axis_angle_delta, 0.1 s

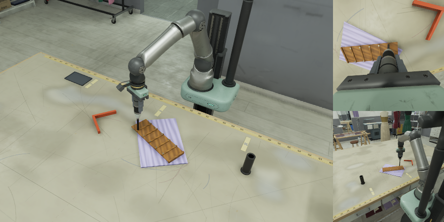R 572 -125 174, 0 0 -100, -38 -93 0, 36. Base. Camera 1444 443 1030, -69 -33 -65, -47 88 5

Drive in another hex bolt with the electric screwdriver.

position: 0.0 0.0 -0.3; rotation: -0.32 0.88 -0.34 0.2; gripper: 0.0
